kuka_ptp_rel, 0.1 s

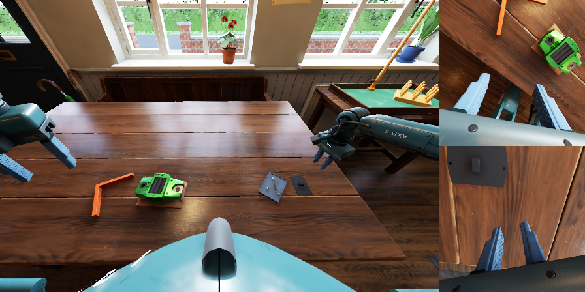R joints 86 62 -100 83 -90 76 -89, 494 -404 66, 0 0 -100, 94 35 0, 26. L joints 95 85 -67 127 109 -112 73, 298 349 283, 0 -1 -100, 45 -89 1, 63. Torso joints 344. Base. Head 0 43. Camera 112 0 518, 73 0 -68, 0 -100 0

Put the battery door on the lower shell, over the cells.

R: PTP_REL {A1 0.02, A2 0.25, A3 -0.02, A4 0.80, A5 -0.17, A6 -0.01, A7 1.07}
